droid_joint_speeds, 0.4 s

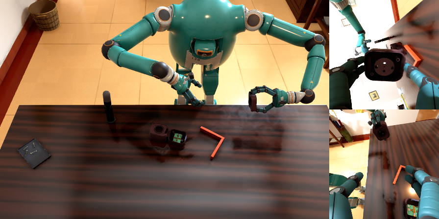R joints 79 69 -48 111 -64 56 -125, 471 -56 986, 0 78 -63, 100 -5 -5, 94, tips 0 -56 146, 12 55 147, -12 55 147. L joints 58 82 -53 92 -6 65 55, 472 211 948, 0 -99 -16, 32 15 -94, 82, tips 0 50 146, 12 -49 147, -12 -49 147. Torso joints 424. Base. Camera 1345 -216 1935, -64 0 -77, -1 100 1

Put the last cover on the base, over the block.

[-0.22, -0.22, 0.12, 0.10, 0.00, -0.39, -0.15, 0.25, 0.000, 0.000, 0.000, 0.000, 0.000, 0.000, 0.000, 0.000, 0.000, -0.15, -0.49, 0.07, 0.23, 0.45, -0.31, 0.07, 0.47, 0.000, 0.000, 0.000, 0.000, 0.000, 0.000, 0.000, 0.000, 0.000, -0.001, 0.000, 0.000, 0.000]
